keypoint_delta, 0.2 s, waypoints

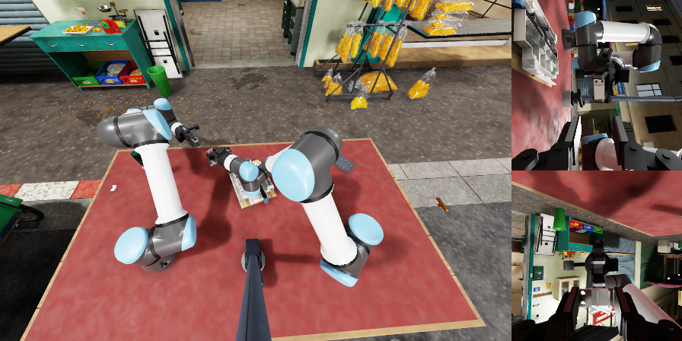R -221 673 565, -71 31 63, -66 3 -75, 35. L -331 691 656, 75 -7 -66, -9 -100 1, 32. Camera 852, 0 83 56, 100 0 0

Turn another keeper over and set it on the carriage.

R500500500478501475522499525 L524500482500495504501494501
